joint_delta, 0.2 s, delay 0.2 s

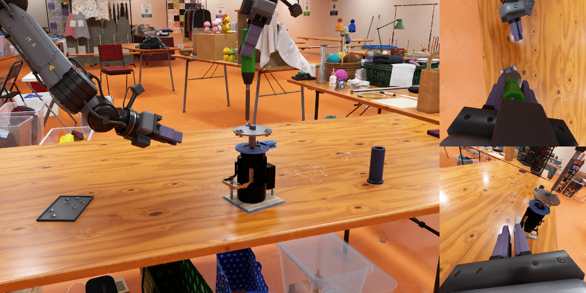R joints -3 40 -45 79 -47 22 142, 223 -111 944, 0 91 -42, 89 20 41, 13. L joints 73 34 -97 119 -65 -8 51, 315 45 1161, -16 -31 -94, -88 48 -1, 37. Torso joints 719. Base. Camera 1160 -602 1236, -79 53 -29, 56 83 -1

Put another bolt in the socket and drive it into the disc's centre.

R451553497567583424390501 L498500486489514496486463 T499 B500500500
